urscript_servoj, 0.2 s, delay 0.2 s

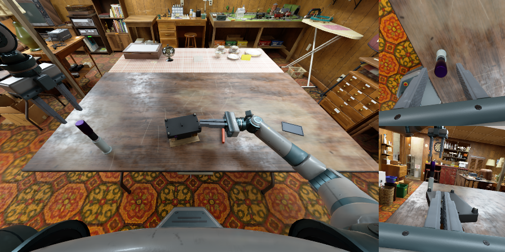R joints 29 42 -42 102 -42 51 -84, 537 -61 912, 1 100 4, 100 -1 -1, 6. L joints 110 75 -94 114 -79 102 -65, 481 461 1030, 0 0 -100, 96 -26 0, 62. Torso joints 654. Base. Head 0 50. Camera 131 1 1375, 64 0 -77, 0 -100 0
servoj([0.5063, 0.7361, -0.7266, 1.7746, -0.7377, 0.8909, -1.4686]) # right
rq_move(243) # right
servoj([1.9129, 1.3099, -1.6342, 1.9895, -1.3841, 1.7770, -1.1420]) # left
rq_move(131) # left
set_torso([0.654])
set_base([0.000, 0.000, 0.0000])
set_head([-0.0011, 0.8714])

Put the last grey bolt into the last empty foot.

servoj([0.5051, 0.7319, -0.7315, 1.7647, -0.7369, 0.8957, -1.4771]) # right
rq_move(255) # right
servoj([1.9120, 1.3099, -1.6346, 1.9905, -1.3847, 1.7759, -1.1410]) # left
set_base([0.000, 0.000, 0.0005])
set_head([-0.0008, 0.8728])
